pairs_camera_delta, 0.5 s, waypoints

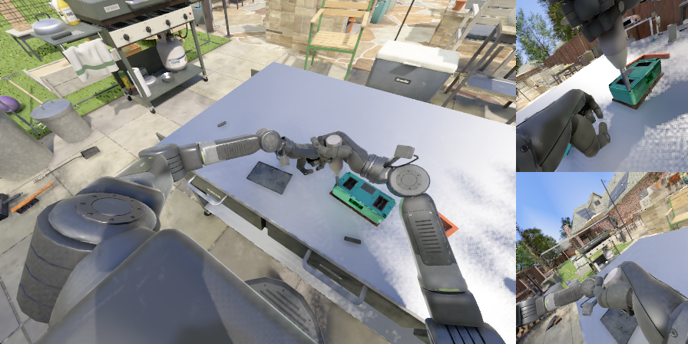R 135 -58 504, -95 11 30, 4 -89 45, 0, tips 36 63 103, 20 35 73, 6 33 73, -9 28 70, -21 27 69. L 205 -1 685, 41 68 61, -90 42 14, 1, tips 18 -35 106, 18 -59 108, 6 -43 74, -10 -40 66, -21 -39 59. Base. Head 36 50. Camera 587, -4 -61 -80

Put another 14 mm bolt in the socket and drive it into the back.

R: position x=+0 y=-2 z=-4 rotation rx=+0.2 ry=+0.5 rz=-0.6 thumb thumb_x=-2 thumb_y=+11 thumb_z=-6 index index_x=+1 index_y=+9 index_z=-22 middle middle_x=+0 middle_y=+9 middle_z=-19 ring ring_x=-2 ring_y=+12 ring_z=-20 little little_x=-1 little_y=+13 little_z=-23 | L: position x=+0 y=+0 z=+0 grip=+1 thumb thumb_x=+0 thumb_y=+0 thumb_z=+0 index index_x=+0 index_y=+0 index_z=+0 middle middle_x=+0 middle_y=+0 middle_z=+0 ring ring_x=+0 ring_y=+0 ring_z=+0 little little_x=+0 little_y=+0 little_z=-1 | base forward=+0 left=+0 turn_left=+0.0
